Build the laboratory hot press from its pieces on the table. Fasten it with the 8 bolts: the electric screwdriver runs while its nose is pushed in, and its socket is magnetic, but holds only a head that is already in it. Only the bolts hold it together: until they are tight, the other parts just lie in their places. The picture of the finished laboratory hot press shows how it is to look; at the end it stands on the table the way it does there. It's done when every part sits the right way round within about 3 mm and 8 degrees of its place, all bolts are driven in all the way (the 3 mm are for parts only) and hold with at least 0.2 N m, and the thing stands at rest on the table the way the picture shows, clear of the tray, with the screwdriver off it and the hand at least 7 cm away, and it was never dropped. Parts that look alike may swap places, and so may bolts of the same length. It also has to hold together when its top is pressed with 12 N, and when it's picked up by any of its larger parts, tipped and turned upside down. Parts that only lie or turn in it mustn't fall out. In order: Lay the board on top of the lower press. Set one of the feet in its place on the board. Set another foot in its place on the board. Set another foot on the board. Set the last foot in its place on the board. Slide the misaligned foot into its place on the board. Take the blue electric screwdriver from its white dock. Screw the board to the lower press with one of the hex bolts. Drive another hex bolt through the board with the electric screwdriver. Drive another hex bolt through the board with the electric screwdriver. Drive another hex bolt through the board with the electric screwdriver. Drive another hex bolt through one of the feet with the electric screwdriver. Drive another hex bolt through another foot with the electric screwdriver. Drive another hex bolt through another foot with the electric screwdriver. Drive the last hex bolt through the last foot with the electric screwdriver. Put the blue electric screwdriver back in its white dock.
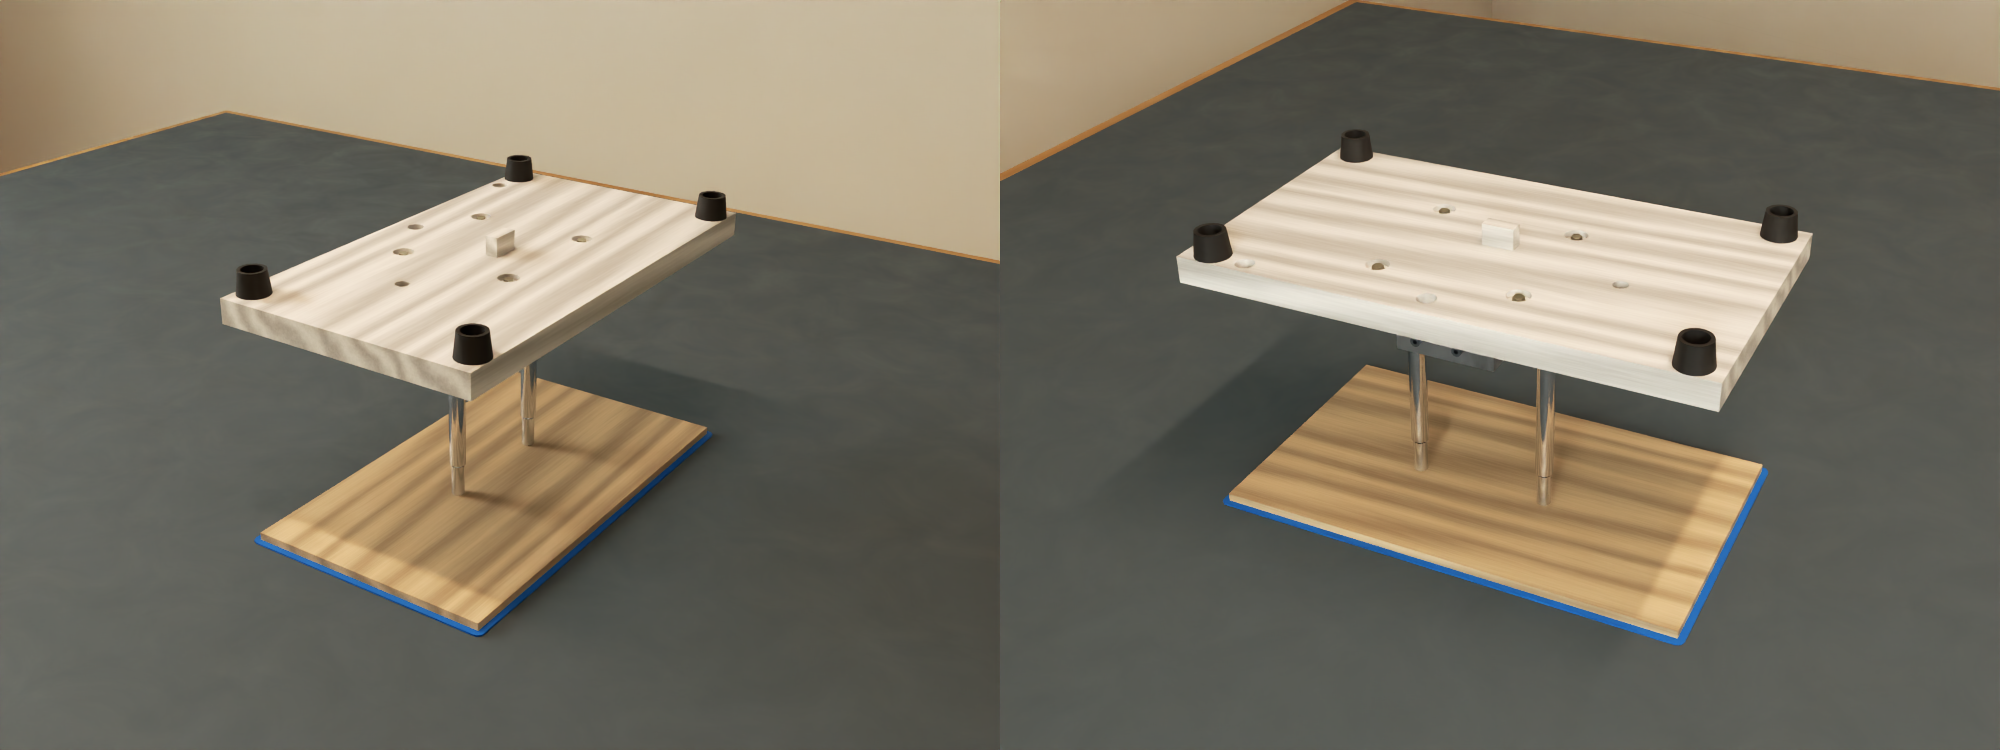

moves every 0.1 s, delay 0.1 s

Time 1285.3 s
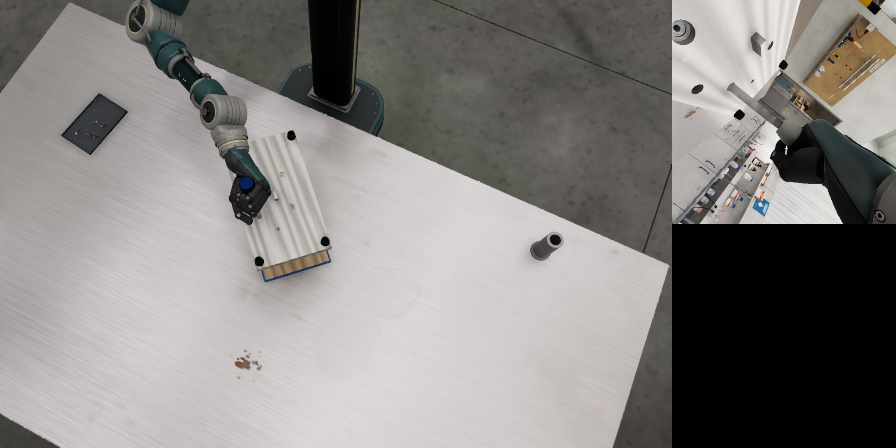C572 R454757334466508406594512467000t535564602i520538568m505536568r491533563l478531560e399761451

hold
hold
hold
hold
hold
hold
hold
hold
Rm500508492
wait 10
Rm501508493
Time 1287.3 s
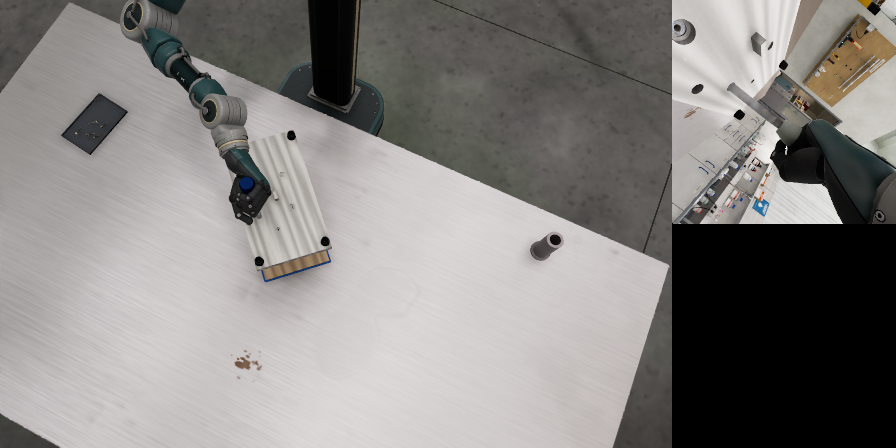C572 R454757334467508406594512468000t535564602i520538568m506536568r490533563l478531560e399761451

Rr498509492
hold
Ri501507490
Rr499509492
Rm500508492
hold
hold
Rm499508492
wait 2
Rr500509492
hold
R501503500
R501500500500501500500
R501498500
R501496501
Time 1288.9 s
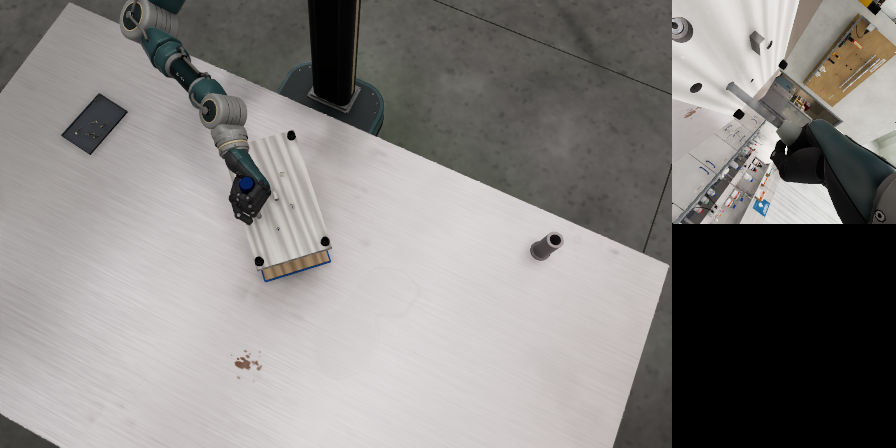C572 R454757334466509406594512467000t535564602i520538568m505536568r491533563l478531560e399760450

R501493502499500500500
R501488502
R501484502r499509492
R501486501
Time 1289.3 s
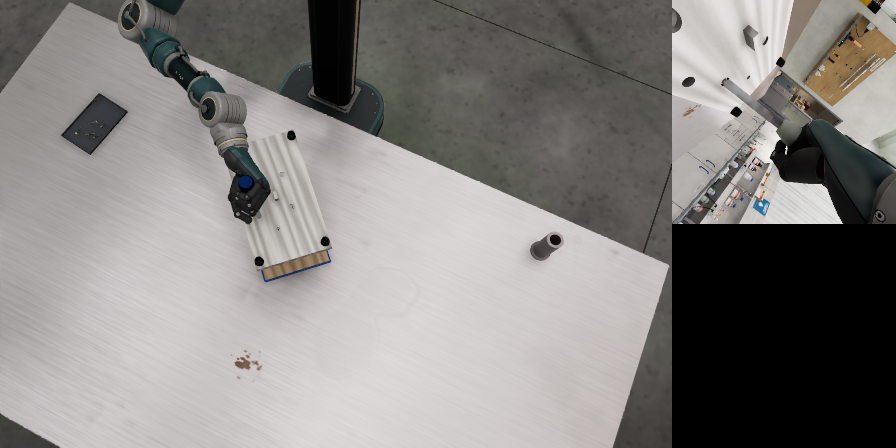C572 R454753334466508406594512467000t535564602i520538568m505536568r491533563l478531560e398759450

R501485500m500508493
R502486500
hold
R502497501
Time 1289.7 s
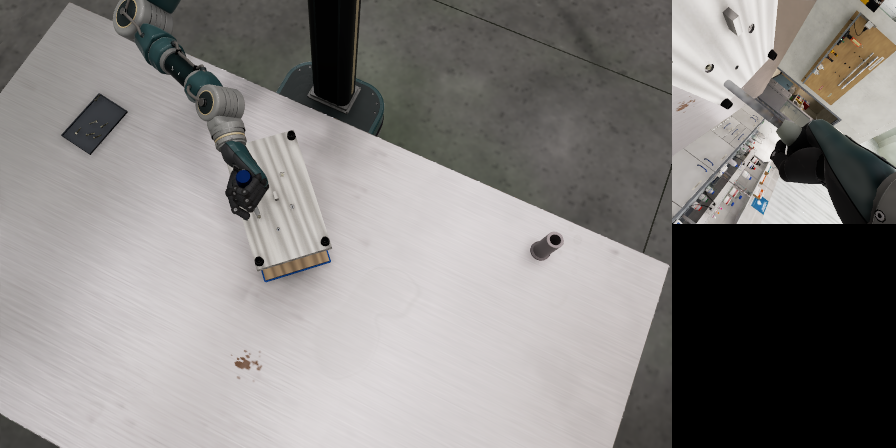C572 R453748334466508406594512467000t535564602i520538568m505536568r491533563l478531560e397756449

hold
hold
Rr498509492
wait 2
Ri500507490
hold
R501499500501500500500m500507492l499510487
hold
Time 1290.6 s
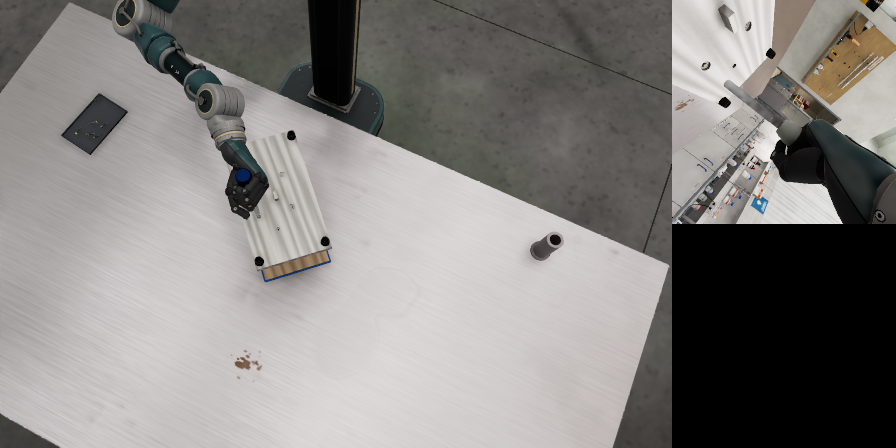C572 R453748334466509406594512467000t535564602i520538568m505536568r490533563l478531560e397756449

Rr499509491
hold
hold
hold
Ri501507490r500509492
hold
hold
hold
hold
Rr499509492
Rm500508493
hold
Rl500511488
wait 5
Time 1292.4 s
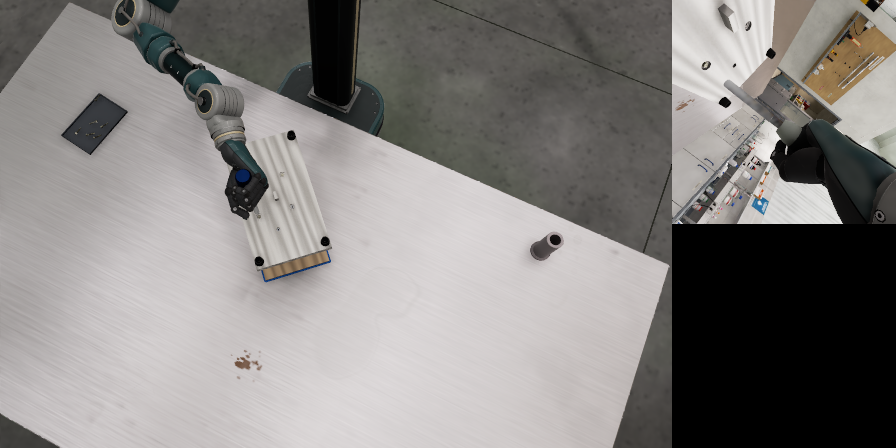C572 R453748334466509406594512467000t535564602i520538568m505536567r491533563l478531560e397755449

Rr498509492
hold
hold
Rl499510487
hold
hold
hold
Rr499509492
hold
hold
hold
hold
Rm499507492r500509491
hold
hold
hold
hold
Rr499509492
hold
hold
hold
hold
hold
Rm500508493
hold
hold
hold
hold
Rr498509492
hold
hold
hold
Rr499509492l500511488
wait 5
Ri500507489
hold
Rm500507492r500509492
hold
Rl499510487
hold
hold
hold
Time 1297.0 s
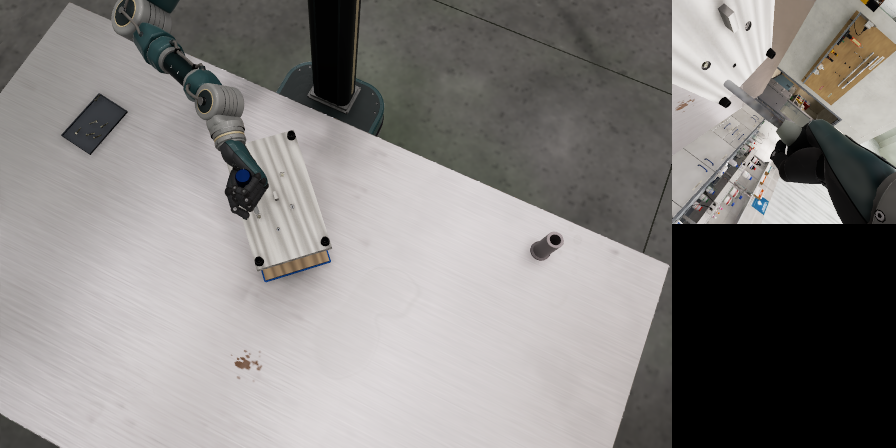C572 R453748334466509406594512467000t535564602i520538568m506536568r490533563l478531560e397755449

hold
Rr499509491
hold
hold
hold
Ri501507490
hold
Rm500508493r498509492
hold
hold
hold
hold
Rr499509492
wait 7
Rr500509492
hold
hold
hold
hold
hold
hold
Rr499509492
hold
hold
hold
hold
hold
R499498502502501497500r498509492
R494497503506503493500l500511488
R487498505511506487500m500507492
R481500507515509482500
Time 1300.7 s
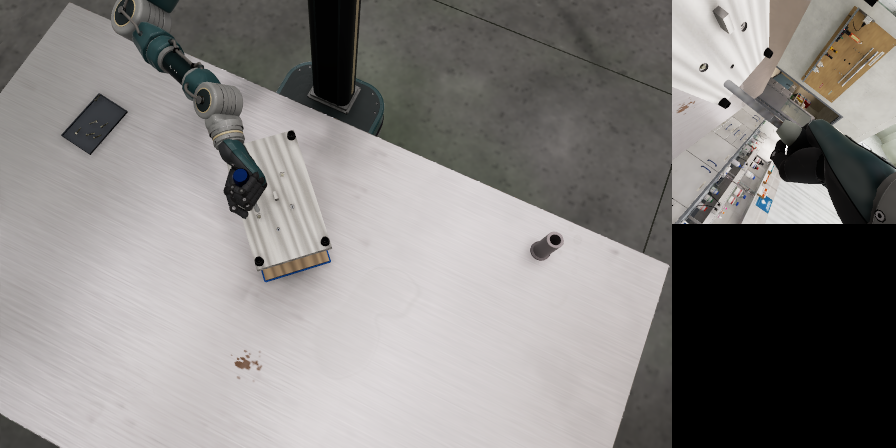C572 R451748335464516408593508465000t535564602i520538568m506536568r490533563l478531560e396754449

R477507510518512476500
R474516513520515472500
R474526516521517470500
R474531518522519470500l499510488
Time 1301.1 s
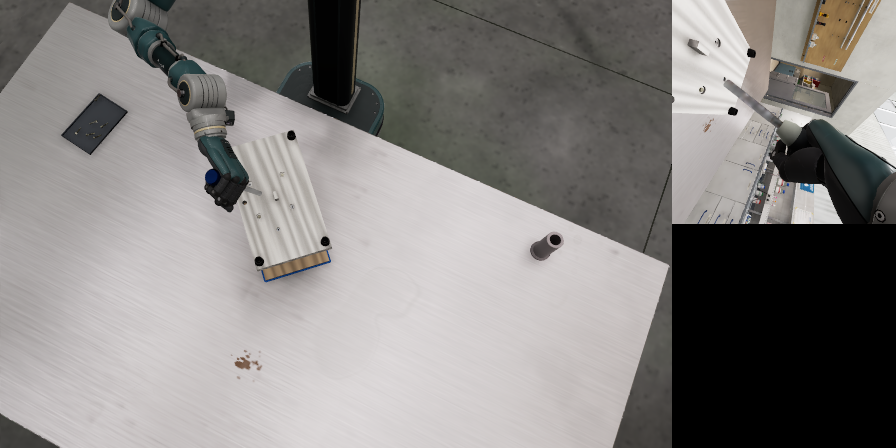C572 R441754340461552424584486448000t535564602i520538568m506536567r490533563l478531560e395758453

R474534520521521470500m499508492r499509491
R473535522520522471500e499516515
R474535524520523472500
R476533525519525472500
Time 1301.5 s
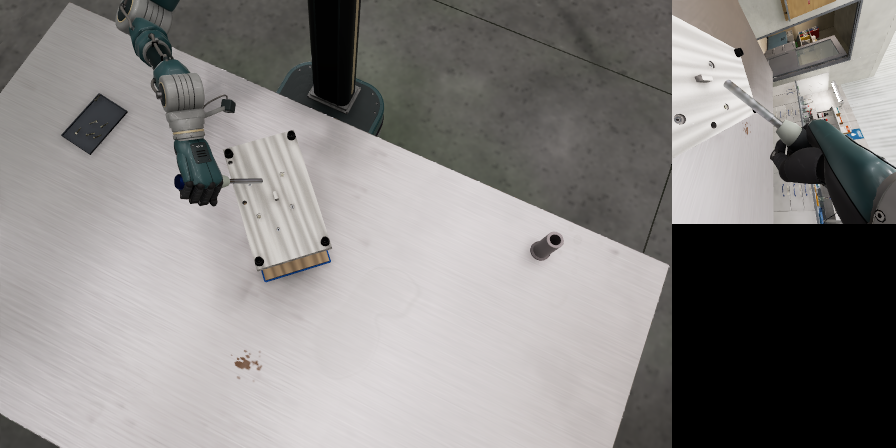C572 R430770350473585454555475420000t535564602i520538568m505536567r490533563l478531560e394765459

R478532526519527473500r500509492
R478530527518528474500
R478528527518528475500
R479527528517529476500m500508493
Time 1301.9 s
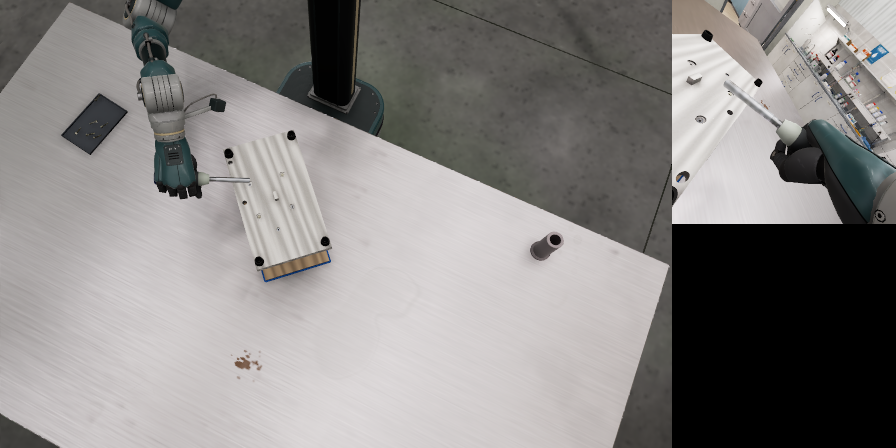C572 R421784362498599484511485402000t535564602i520538568m505536567r491533563l478531560e395772466

R481524527517531477500
R482523527517532478500
R482520527516531480500
R483518527515530482500
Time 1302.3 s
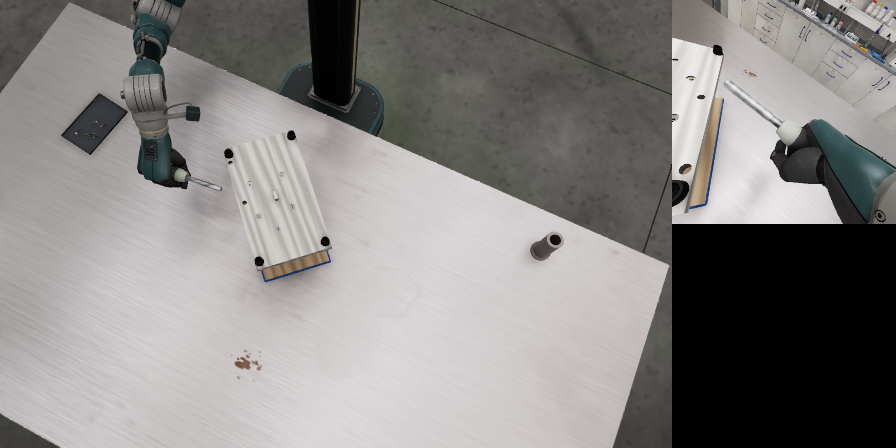C572 R413794374529596502466512407000t535564602i520538568m505536568r491533563l478531560e397778473

R484515525514529484500
R485513523514529486500r499509492
R485512522513528487500
R486511523513526489500
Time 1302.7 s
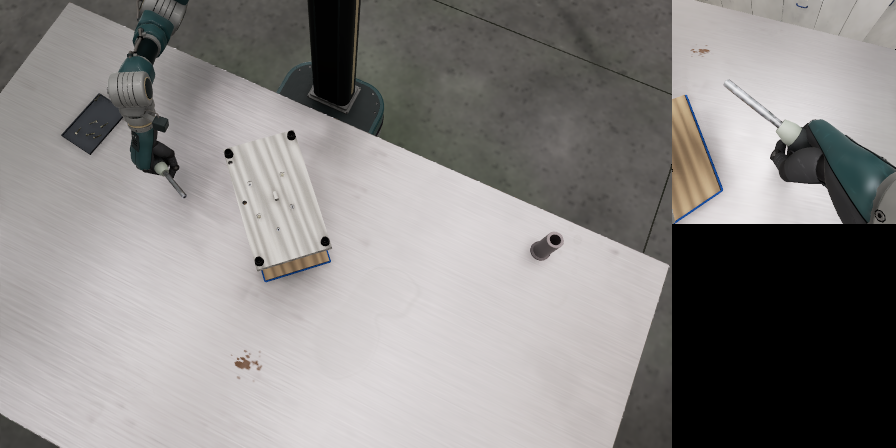C572 R407801384552585502437540433000t535564602i520538568m505536568r491533563l478531560e399782478

R487510523512525490500
R487508521512525491500
R488508520512525491500
R488508520511524492500
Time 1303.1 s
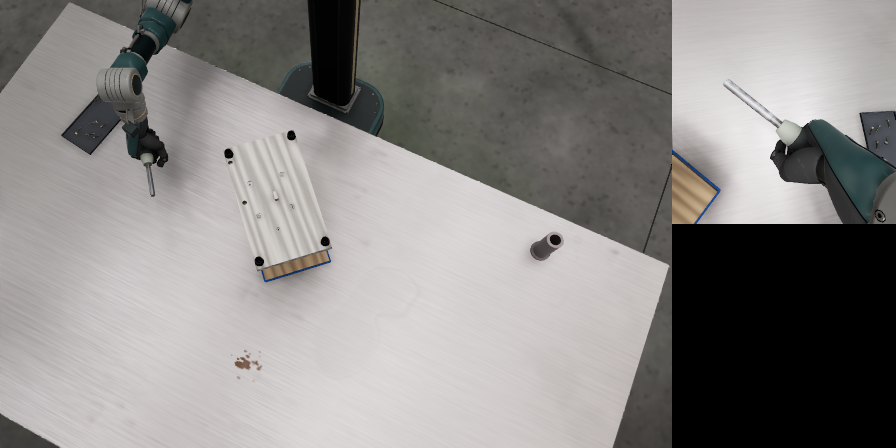C572 R401805393564576494426559468000t535564602i520538568m505536568r491533563l478531560e401785481

R489508521511523493500m501508492e496501511
R489507521511523494500r498509491e487496514
R489506520511523495500e483493515
R490506520511523495500e482492515
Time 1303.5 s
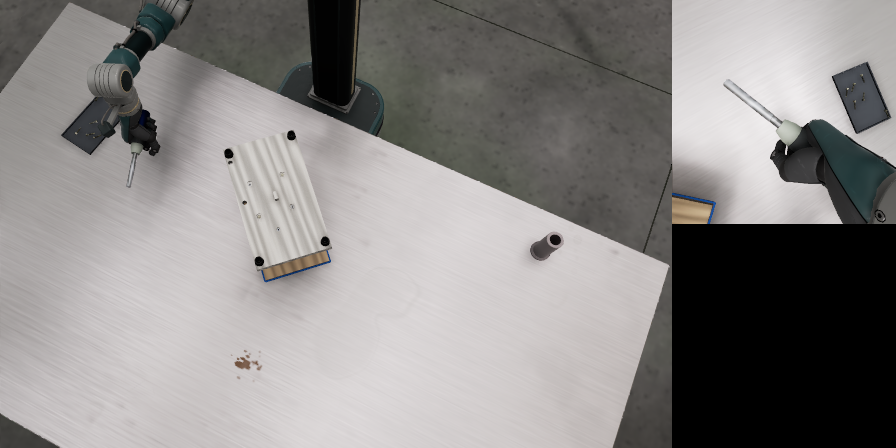C572 R397808401568571482428570503000t535564602i520538568m506536568r491533563l478531560e397784487

R491505520512522495500i500507490e482490515
R490504521512522495500m500508492r499509492e482489515
R489504521511522496500e482488516
R489505521511522497500m499508492e482488516
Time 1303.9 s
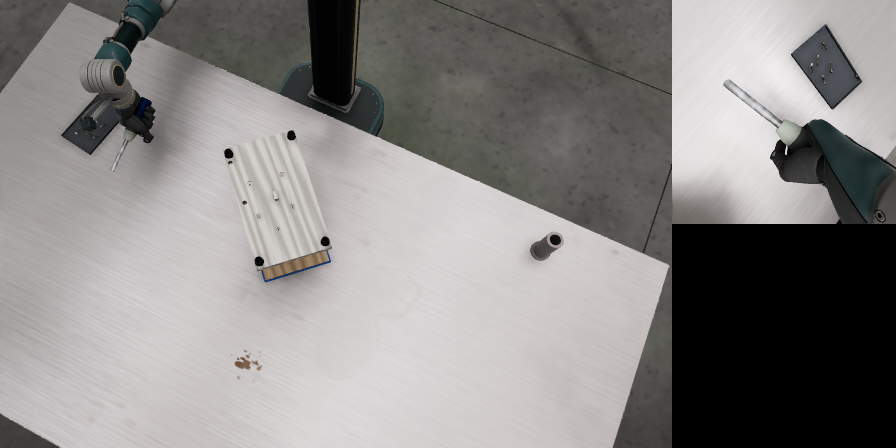C572 R392811409566570472441571537000t535564602i520538568m506536567r490533563l478531560e390780493

R490504521512521497500l500510487e483486515
R491503521512521497500e483485514
R491502521512521497500e483484515
R492502522512521498500e483484515
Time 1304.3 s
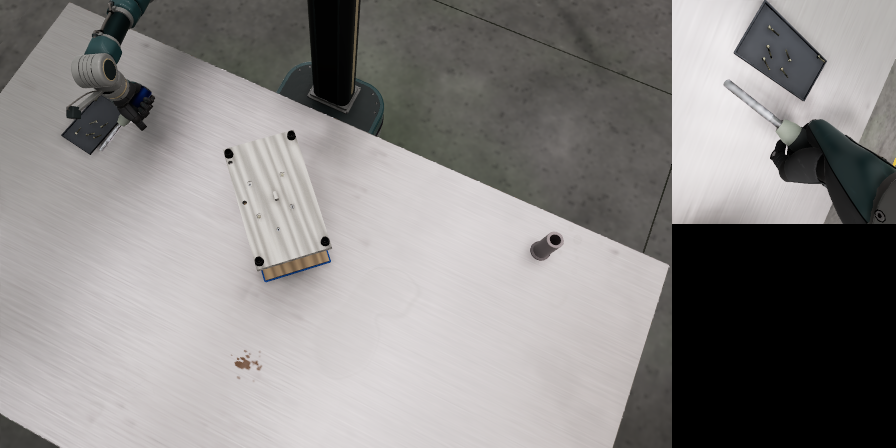C572 R388813418559572464460565564000t535564602i520538568m505536567r490533563l478531560e383774500

R493502520511519498500e485484513
R495502517510516499500e488486511
R496502514508512499500e491488508
R497502511506508499500m500508493
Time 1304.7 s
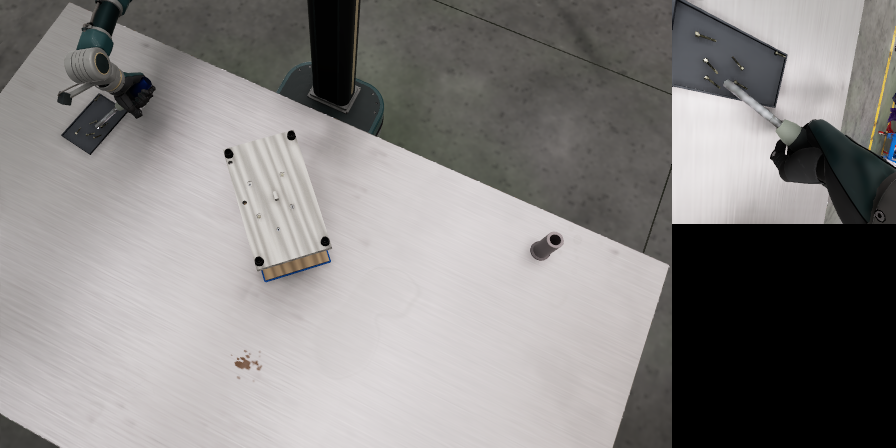C572 R384814425551576460481555581000t535564602i520538568m505536567r490533563l478531560e378769505

R498501507503505500500e495494505
R500500503
Ri501507490
Rr500509492l499510488
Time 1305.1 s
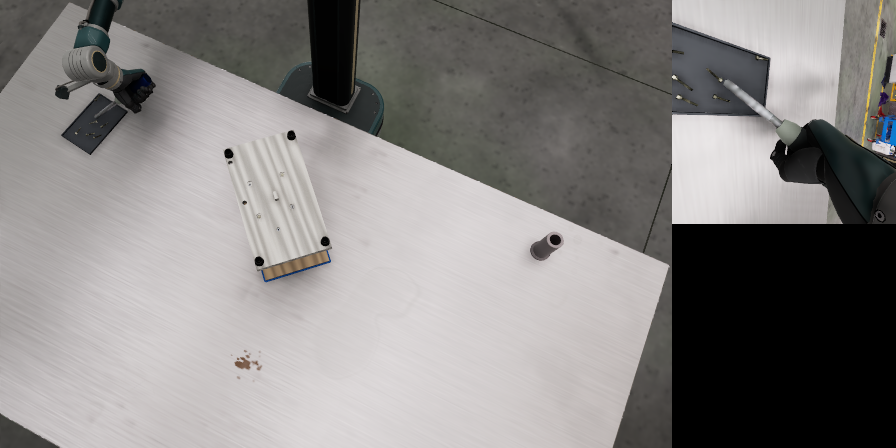C572 R383815427549577460486552584000t535564602i520538568m505536568r491533563l478531560e377767506

hold
hold
Rr499509492
hold
hold
hold
hold
hold
hold
hold
hold
hold
Ri501506489
hold
hold
hold
hold
Rr498509492
Rl500510488
hold
hold
Rr499509492
hold
hold
hold
Ri500507490
hold
hold
hold
hold
Rr500509492
hold
Rm500507492
hold
Rr499509492
hold
hold
hold
hold
hold
hold
hold
hold
Rm500508493
hold
Rr498509492
hold
Rm499508493
Ri501507489
Rr499509492
hold
hold
hold
hold
hold
Rm500508492
hold
hold
Rr500509492
Rl499510488
hold
hold
Rr499509492
Rm500508493
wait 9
Rr498509492
hold
Rl500510488
hold
hold
Rr499509492
hold
hold
hold
hold
Ri500507490
hold
Rr500509492
hold
hold
hold
hold
hold
hold
Ri501507490m500507492r499509492
R501499501
R501502501500500501500
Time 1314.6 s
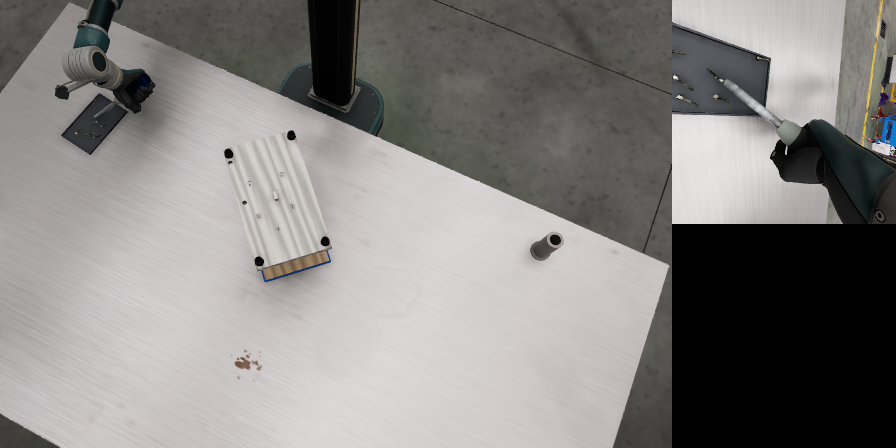C572 R383815427549577460486552584000t535564602i520538568m506536567r491533563l478531560e377767506

R501506502500500502500
R502508502
R502508501
R501507500r498509492
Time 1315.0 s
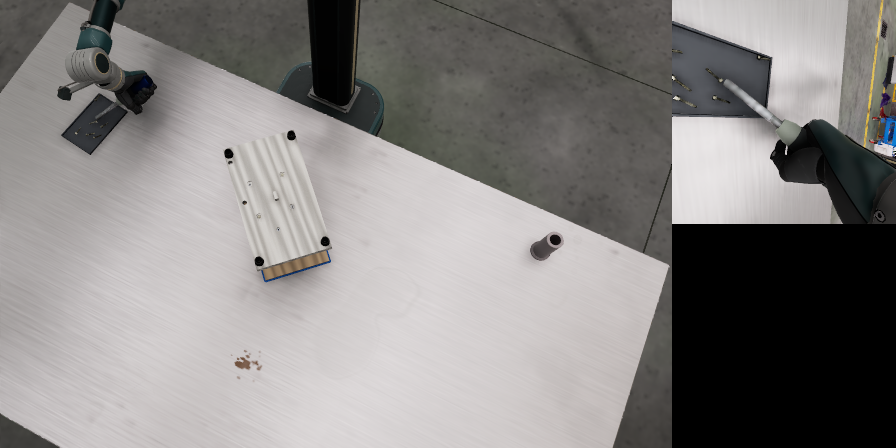C572 R383819428548578460486552584000t535564602i520538568m506536567r491533563l478531560e378768506

R501506500
R500503501m500508493
R498500501501499501500
R497500500
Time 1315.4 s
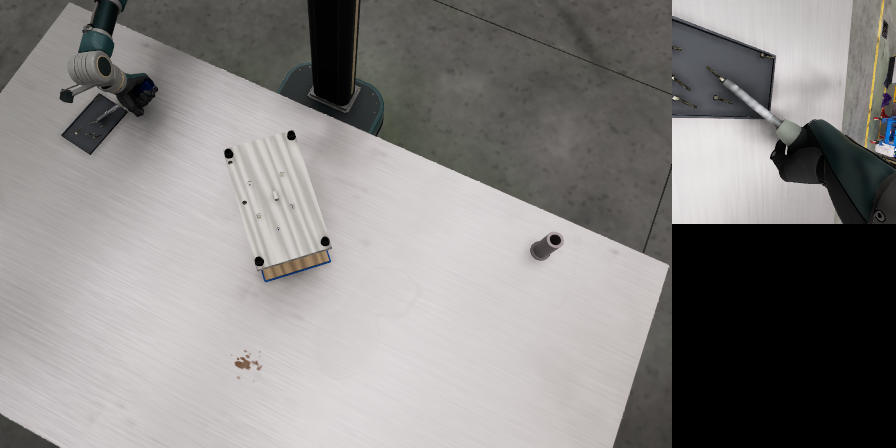C572 R383820428548578460485552584000t535564602i520538568m506536568r490533563l478531560e378768506

R498499499
R498499500
R497499500500499499500
R496499500r499509491
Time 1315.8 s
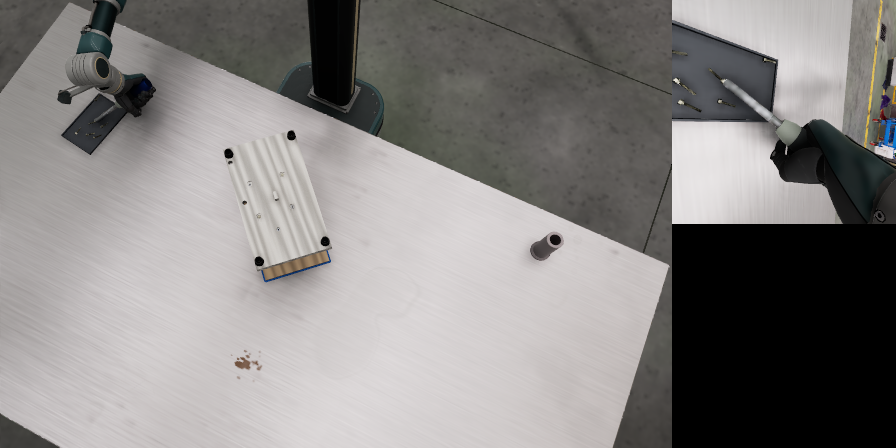C572 R381820427548578461484552584000t535564602i520538568m506536568r490533563l478531560e378768505

R495499501500498500500
R493499502500497500500
R491499503500496500500r500509492
R490499504500496500500
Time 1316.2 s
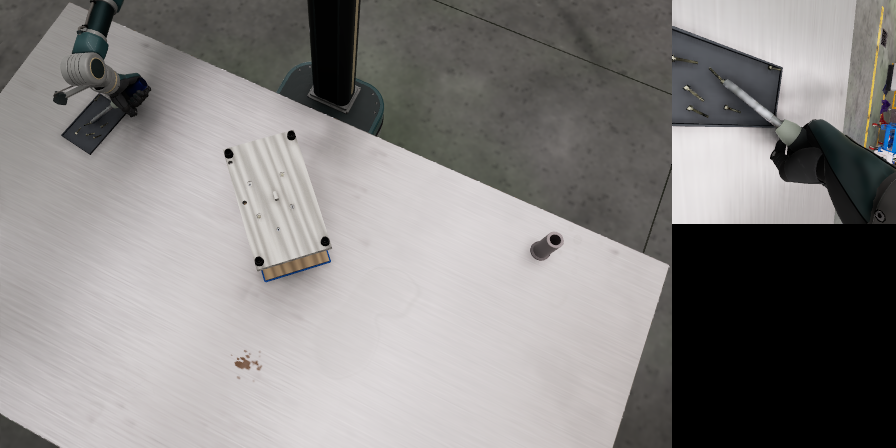C572 R378820428550578463481552583000t535564602i520538568m506536568r491533563l478531560e377767505

R489499504500496500500
R488499503500496500500
R489500502501496500500
R491500501501497500500i501507489
